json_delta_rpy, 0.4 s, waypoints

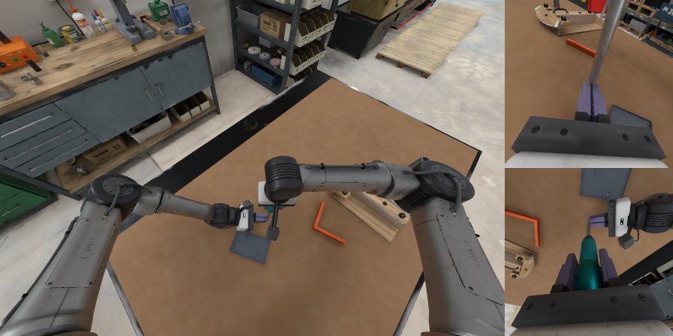R 390 -62 271, 3 1 -100, -1 100 1, 34. L 390 -46 77, 0 -96 -27, -100 0 0, 2. Base. Head 0 60. Camera 227 0 762, 50 0 -87, 0 -100 0

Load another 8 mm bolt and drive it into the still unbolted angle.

{"right": {"position": {"x": 0.0, "y": 1.0, "z": 2.0}, "grip": 0.00}, "left": {"position": {"x": 0.1, "y": 0.2, "z": 0.8}, "rotation": {"roll": -0.3, "pitch": 0.0, "yaw": 0.0}, "grip": 0.00}}
